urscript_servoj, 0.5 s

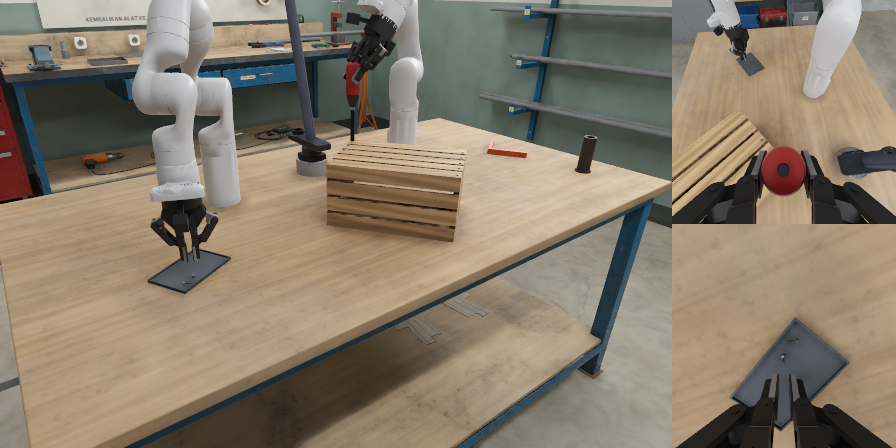R joints -30 33 4 118 -4 30 16, 383 -537 59, 0 0 -100, -37 -93 0, 11. L joints -29 -9 -58 116 -47 61 -93, 234 -15 339, -6 -59 -81, -99 11 0, 37. Camera 1245 -787 534, -73 52 -44, 58 82 0
servoj([-0.5267, 0.5684, 0.0676, 2.0533, -0.0722, 0.5208, 0.2732]) # right
rq_move(222) # right
servoj([-0.4977, -0.1527, -1.0170, 2.0230, -0.8262, 1.0669, -1.6228]) # left
rq_move(145) # left

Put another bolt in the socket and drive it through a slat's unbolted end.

servoj([-0.4966, -0.1558, -1.0214, 2.0362, -0.8260, 1.0507, -1.6155]) # left
rq_move(174) # left
